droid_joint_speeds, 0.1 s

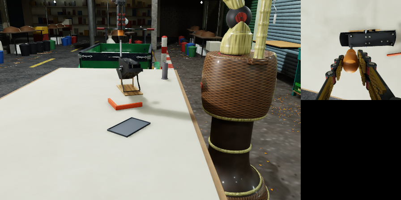R joints 5 22 13 79 -1 64 -26, 678 -60 357, 1 -2 -100, -37 93 -2, 36. Torso joints 239. Base. Camera 436 1399 400, 4 -95 -31, -100 -5 1

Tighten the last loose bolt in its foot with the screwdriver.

[0.00, 0.00, 0.00, 0.00, 0.00, 0.00, 0.00, 0.85, 0.000, 0.000, 0.000, 0.00]
